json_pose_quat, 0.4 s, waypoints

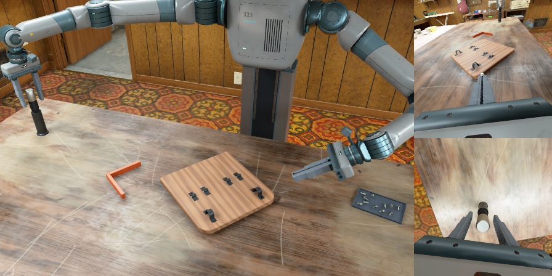R 502 -829 157, 0 0 -100, 94 -34 0, 62. L 540 223 78, 21 -83 -51, -97 -25 0, 3. Base. Camera 1486 259 857, -77 -28 -57, -33 94 -1
{"right": {"position": [0.502, -0.829, 0.157], "rotation": [0.001, -0.819, -0.573, 0.001], "gripper": 0.062}, "left": {"position": [0.540, 0.223, 0.078], "rotation": [0.304, 0.689, -0.531, 0.389], "gripper": 0.003}, "base": [0.000, 0.000, 0.000]}

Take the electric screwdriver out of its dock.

{"right": {"position": [0.502, -0.829, 0.143], "rotation": [0.002, -0.820, -0.572, 0.001]}, "left": {"position": [0.541, 0.223, 0.077], "gripper": 0.000}}
